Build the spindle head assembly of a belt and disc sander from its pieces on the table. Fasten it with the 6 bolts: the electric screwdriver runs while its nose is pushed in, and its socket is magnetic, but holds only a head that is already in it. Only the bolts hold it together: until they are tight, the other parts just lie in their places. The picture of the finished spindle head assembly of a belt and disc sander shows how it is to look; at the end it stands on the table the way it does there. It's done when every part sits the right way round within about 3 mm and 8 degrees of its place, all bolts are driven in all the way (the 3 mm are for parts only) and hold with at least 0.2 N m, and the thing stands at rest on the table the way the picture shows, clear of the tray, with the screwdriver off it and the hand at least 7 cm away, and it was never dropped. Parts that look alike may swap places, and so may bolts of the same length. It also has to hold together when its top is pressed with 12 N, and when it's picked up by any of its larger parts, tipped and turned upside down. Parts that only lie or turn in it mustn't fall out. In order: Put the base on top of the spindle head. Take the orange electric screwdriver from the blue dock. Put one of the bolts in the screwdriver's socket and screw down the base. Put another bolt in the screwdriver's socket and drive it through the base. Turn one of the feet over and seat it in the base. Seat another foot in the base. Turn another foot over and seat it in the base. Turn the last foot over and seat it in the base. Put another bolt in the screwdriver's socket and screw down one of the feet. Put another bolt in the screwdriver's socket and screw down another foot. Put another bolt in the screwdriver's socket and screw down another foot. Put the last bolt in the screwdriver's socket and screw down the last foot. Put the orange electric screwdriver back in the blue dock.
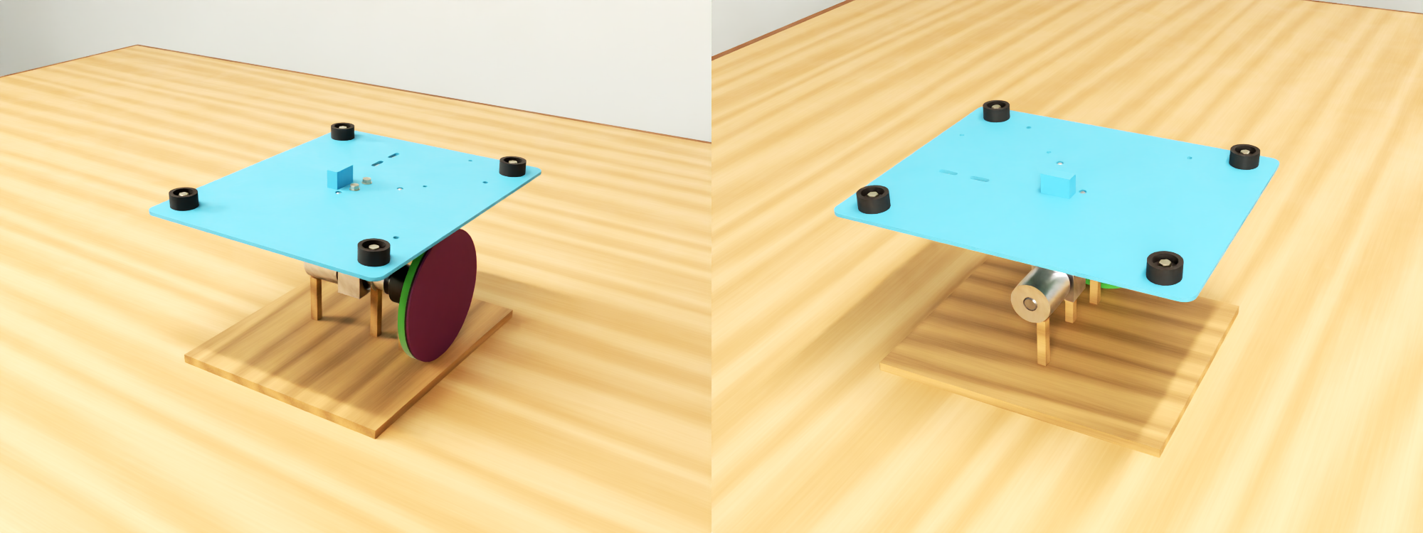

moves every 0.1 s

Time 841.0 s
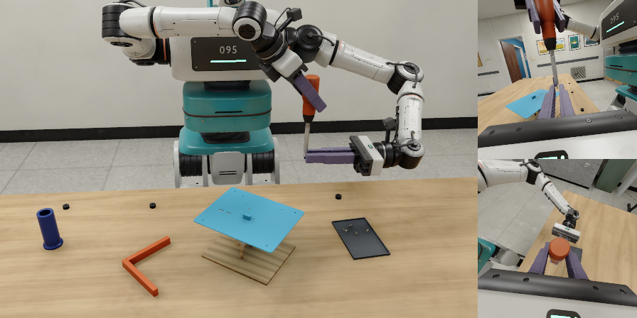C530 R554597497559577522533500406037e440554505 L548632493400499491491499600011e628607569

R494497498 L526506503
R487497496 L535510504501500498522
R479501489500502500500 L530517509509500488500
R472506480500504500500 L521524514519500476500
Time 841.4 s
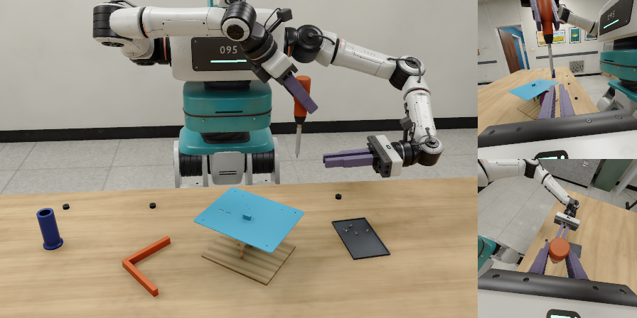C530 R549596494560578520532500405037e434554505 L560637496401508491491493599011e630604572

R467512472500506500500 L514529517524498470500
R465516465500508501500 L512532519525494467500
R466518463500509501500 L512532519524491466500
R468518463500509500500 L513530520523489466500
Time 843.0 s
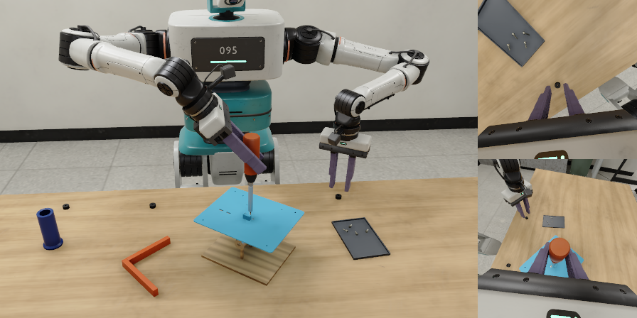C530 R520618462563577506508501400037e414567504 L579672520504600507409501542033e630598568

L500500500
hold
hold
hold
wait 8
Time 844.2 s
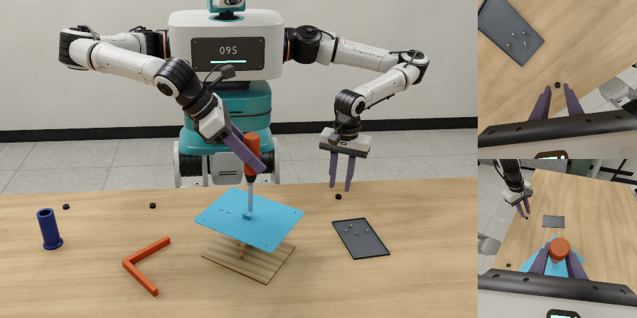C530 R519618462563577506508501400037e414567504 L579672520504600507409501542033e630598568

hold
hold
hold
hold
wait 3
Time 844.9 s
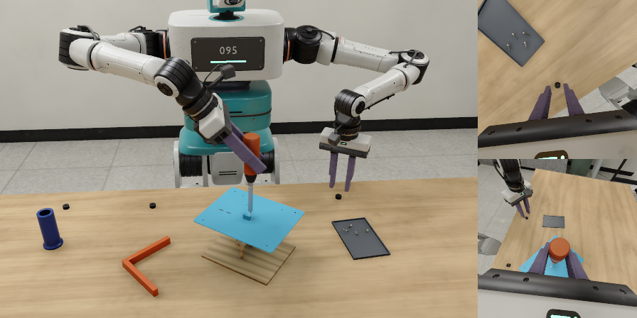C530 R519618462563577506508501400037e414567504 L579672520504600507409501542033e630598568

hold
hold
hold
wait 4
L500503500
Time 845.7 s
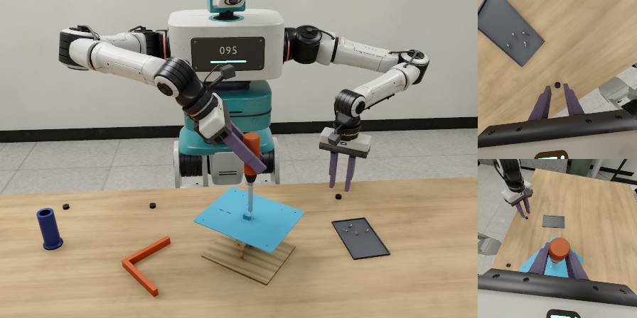C530 R519618462563577506508501400037e414567504 L579672520504600507409501542033e630598568

R499500500 L500509500
R499502500 L500514500
R500503500 L499517500
R500503500 L499515499
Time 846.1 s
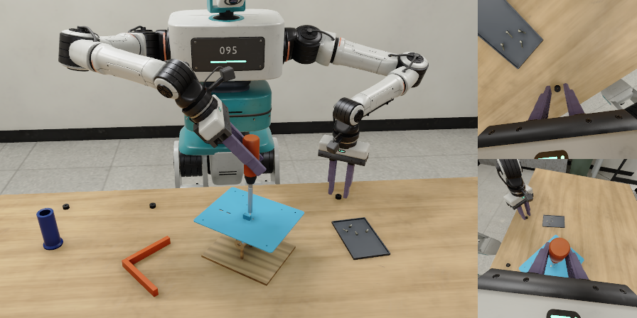C530 R519619462563577506508501400037e414568504 L579678520504600507409501542033e630600567

R501503499 L501511499
R501503500 L501507500
R501502502
R500501502 L500501500500500500468
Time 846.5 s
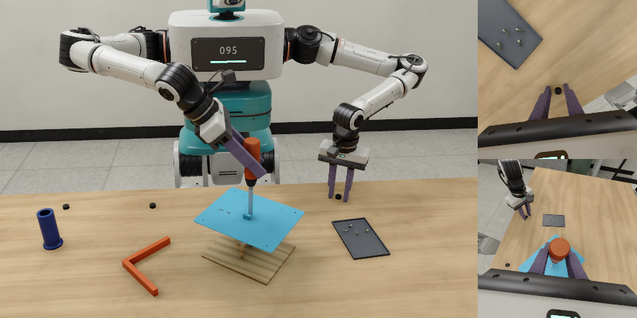C530 R520621462563578506508500400037e414568503 L579681519504600507409501542033e629601567

R498500501
R498501500
R498501499
R499501498
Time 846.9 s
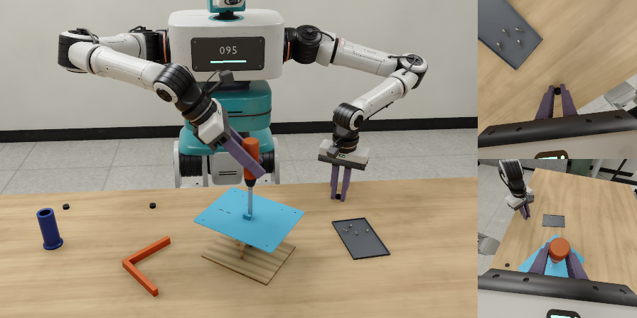C530 R519621462564577506508501400037e413569504 L579681519504600507409501542017e629601567

R500501498
R501502499
R501502500
R500502501
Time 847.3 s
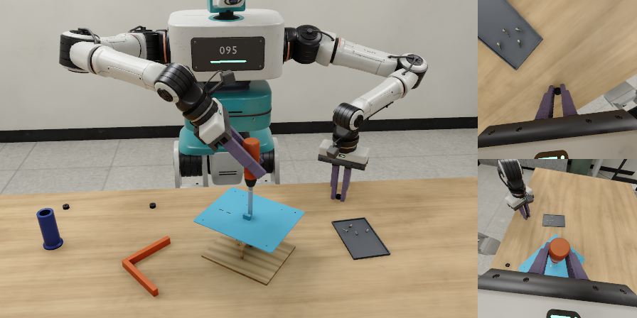C530 R519621462563577506508501400037e414569503 L579681519504600507409501542017e629601567

hold
hold
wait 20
R500503500
R500505500
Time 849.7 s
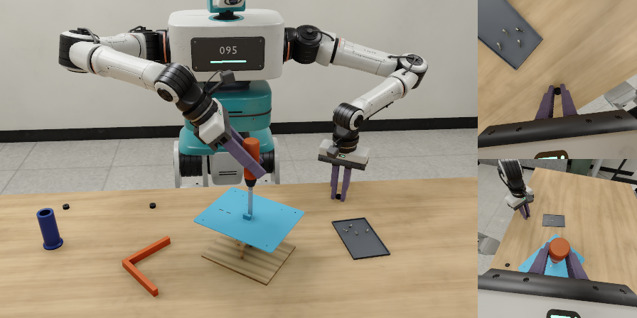C530 R519621462563577506508501400037e414569503 L579681519504600507409501542017e629601567

R500506501
R500507501 L500500500
R500508500
R500509500
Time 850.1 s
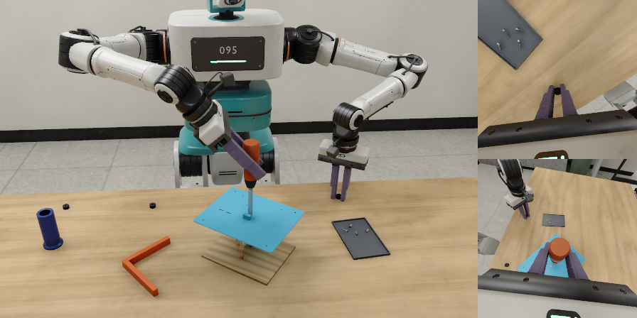C530 R519622462563577506508501400037e413569503 L579681519504600507409501542017e629601567

R500510500 L500500500
R501511500
hold
hold
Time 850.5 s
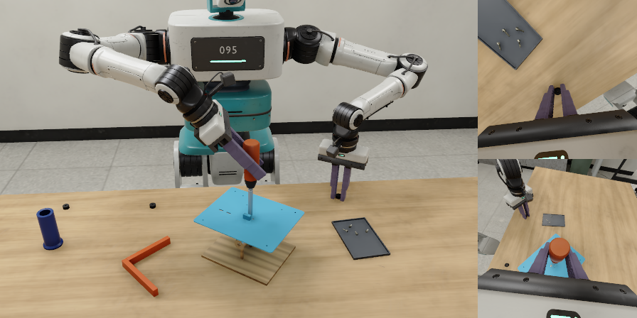C530 R519622462563577506508501400037e414569503 L579681520504600507409501542017e629601567

hold
hold
hold
R500510500
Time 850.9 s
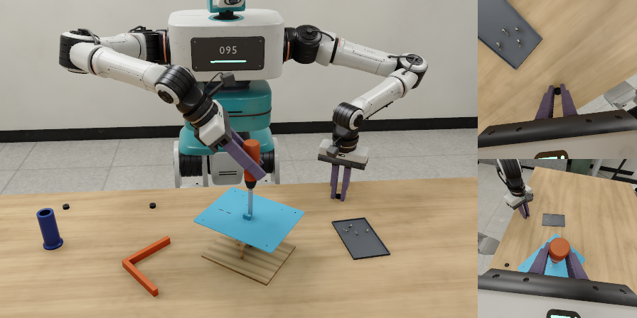C530 R519622462563577506508501400037e414569503 L579681520504600507409501542017e629601567

hold
hold
hold
hold
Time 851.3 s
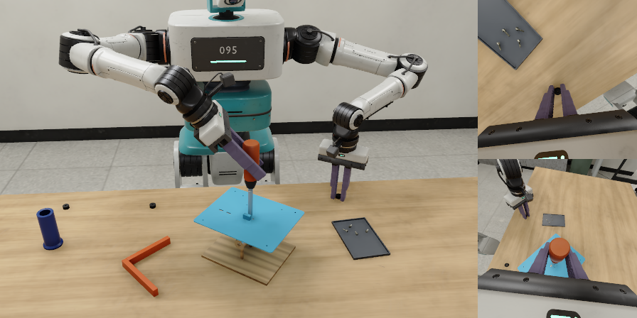C530 R519622462563577506508501400037e414569503 L579681520504600507409501542017e629601567

hold
hold
hold
hold
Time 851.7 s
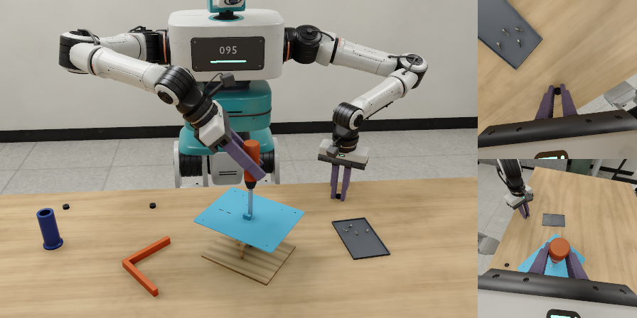C530 R519622462563577506508501400037e414569503 L579681520504600507409501542017e629601567

hold
hold
hold
hold
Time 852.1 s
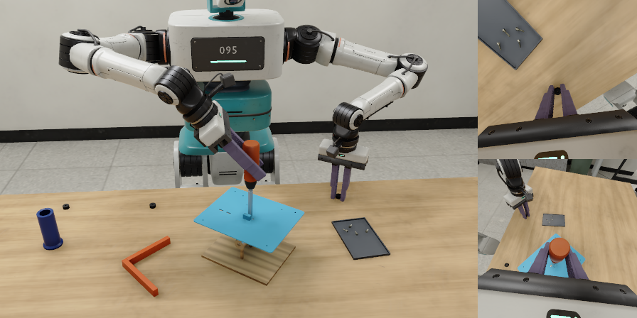C530 R519622462563577506508501400037e414569503 L579681520504600507409501542017e629601567

hold
hold
hold
hold
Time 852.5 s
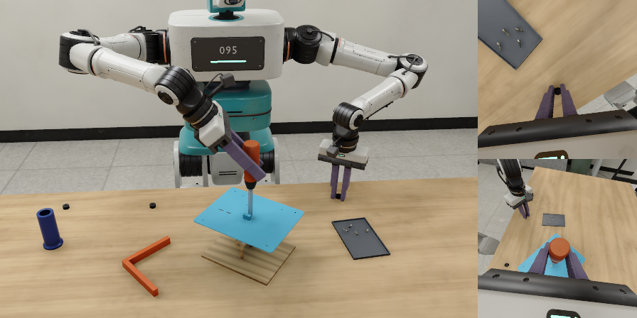C530 R519623462563577506508501400037e414569503 L579681520504600507409501542017e629601567

hold
hold
hold
hold
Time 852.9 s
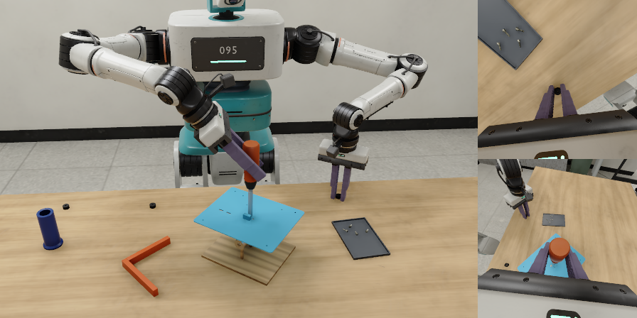C530 R519623462563577506508501400037e414569503 L579681519504600507409501542017e629601567

hold
hold
hold
hold
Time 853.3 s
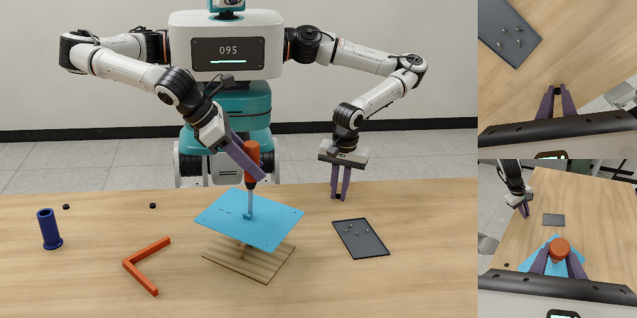C530 R519623462563577506508501400037e414569503 L579681519504600507409501542017e629601567

hold
hold
hold
hold
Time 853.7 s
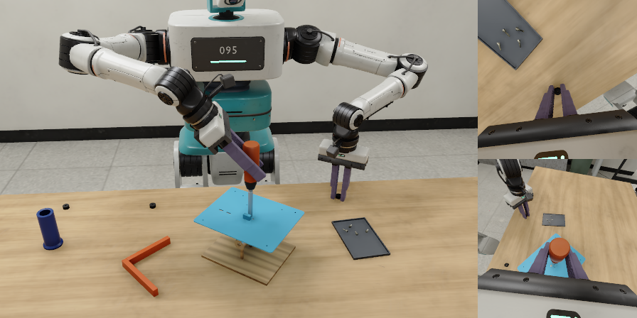C530 R519623462563577506508501400037e414570503 L579681519504600507409501542017e629601567

hold
hold
hold
hold
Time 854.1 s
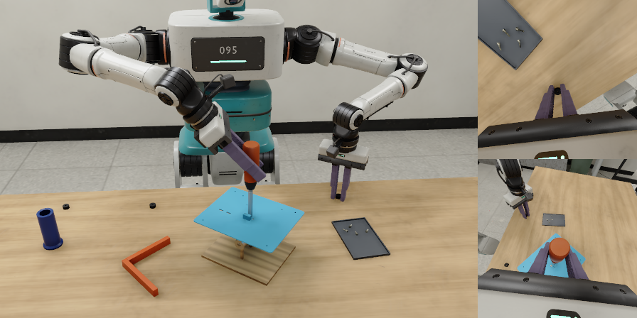C530 R519623462563577506508501400037e414570503 L579681519504600507409501542017e629601567

hold
hold
hold
hold
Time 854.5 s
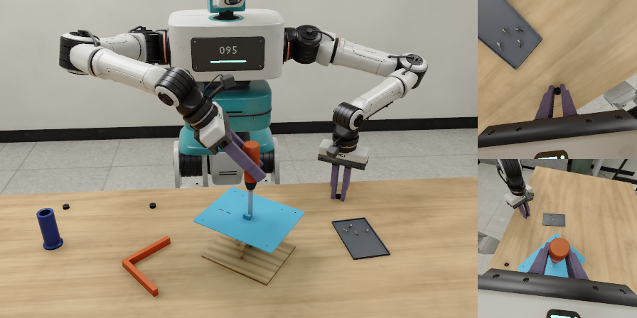C530 R519623462563577506509501400037e414570503 L579681519504600507409501542017e629601567

hold
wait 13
R500504500
R501500501
R500495501
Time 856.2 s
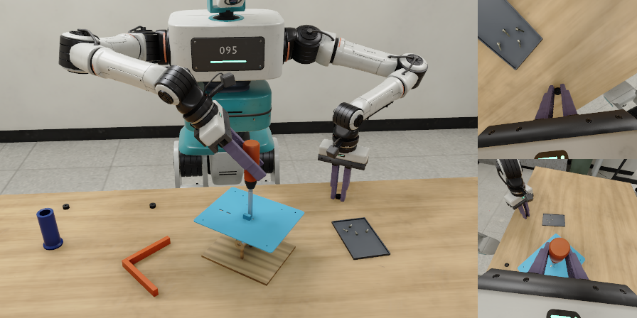C530 R520622462563578506508500400037e414569503 L579681519504600507409501542017e629601567

R500491502
R499482502
R498471502
R487473502500501500500
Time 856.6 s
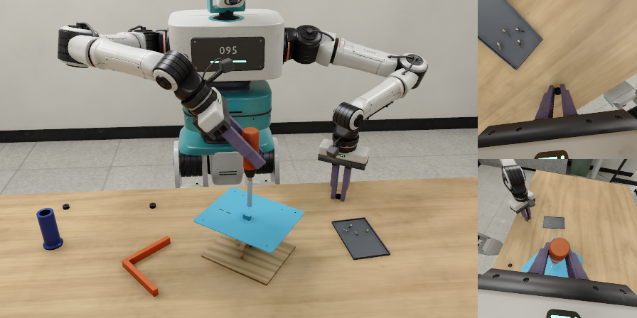C530 R519614463563577506508501400037e413566504 L579681519504600507409501542017e629601567

R472480503500502500500
R459485505500503500500
R453487507500503500500
R453488507500503500500
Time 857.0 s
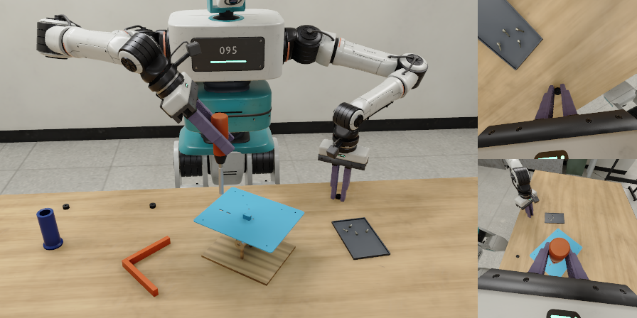C530 R500607465563577502503500400037e399563511 L579681519504600507409501542017e629601567

R454488506500503501500
R453489506501503501500e470498524
R452491507501503500500
R451491507500503500500
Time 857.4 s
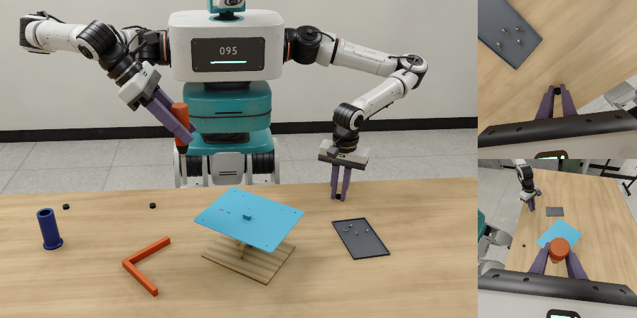C530 R482603467563577499498500400037e384564522 L579681519504600507409501542017e630601567

R452490506500503501500
R453489505500503501500
R454488506500503500500
R453488507500503500500
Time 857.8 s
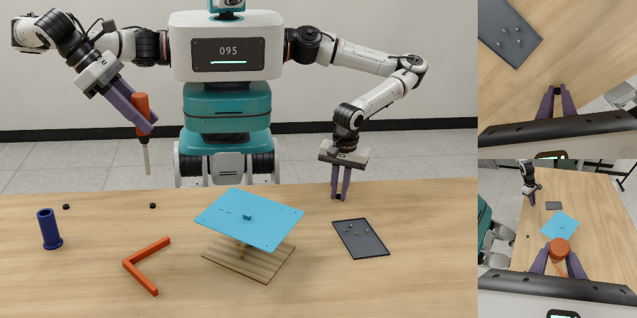C530 R458598470563578495493500400037e373567533 L579681519504600507409501542017e630601567

R451489507500503500500
R452490507501503500500
R453489508501503500500
R453489508500503501500e489504521
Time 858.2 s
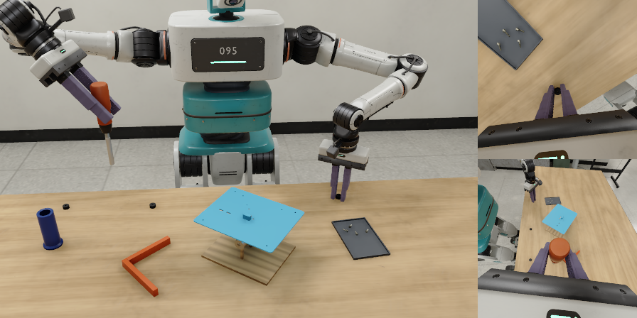C530 R436593473563577493488501401037e367571543 L579681519504600507409501542017e630601567

R452490507500503501500
R456492506500503500500
R463494505500503500500
R471494504
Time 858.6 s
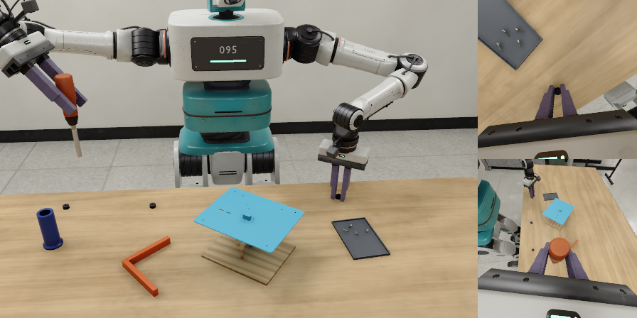C530 R418590476563577490483500401037e363573551 L579681519504600507409501542017e629601567

R478495503500501501500
R486498501
R494499500500501500500
hold
